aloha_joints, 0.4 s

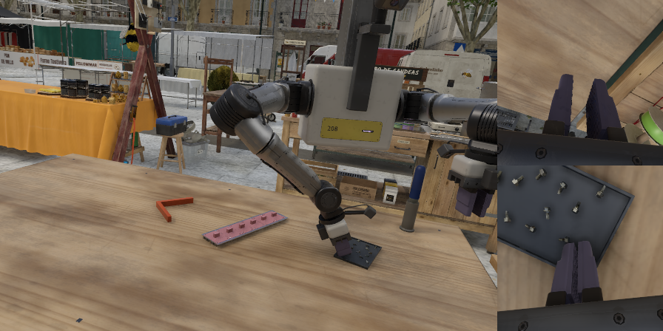R joints 91 30 -132 116 -114 27 7, 399 -72 23, 1 44 -90, 100 -4 0, 2. L joints 97 19 -98 74 98 -87 53, 618 88 257, 0 0 -100, 0 100 0, 18. Torso joints 303. Base. Camera 1262 -411 501, -96 6 -28, 4 100 9
[1.700, 0.337, -1.706, 1.284, 1.716, -1.521, 0.931, 0.19, 1.587, 0.531, -2.306, 2.016, -1.984, 0.469, 0.116, 0.02, 0.303, 0.000, 0.000, 0.000]

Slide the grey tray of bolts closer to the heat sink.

[1.699, 0.330, -1.704, 1.277, 1.718, -1.522, 0.930, 0.19, 1.669, 0.628, -2.419, 1.984, -1.760, 0.388, -0.181, 0.07, 0.302, 0.000, 0.000, 0.000]
